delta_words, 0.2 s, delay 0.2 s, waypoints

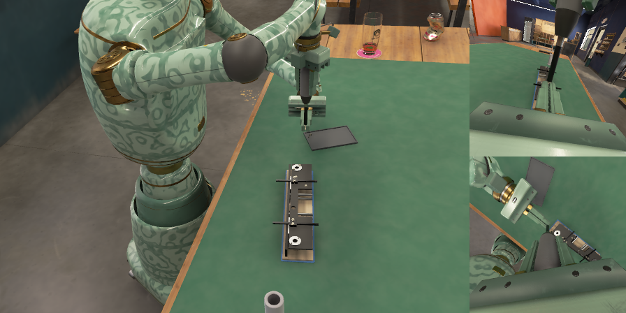R 139 602 1036, 0 100 0, 70 0 -72, 33. L 141 733 1045, -17 7 -98, -99 0 17, 2. Base. Camera 856, -5 62 78, 100 9 0

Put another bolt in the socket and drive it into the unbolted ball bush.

R left 1 down 4 tipaway 0 close 33 L up 2 tipaway 0 close 2 B500500500
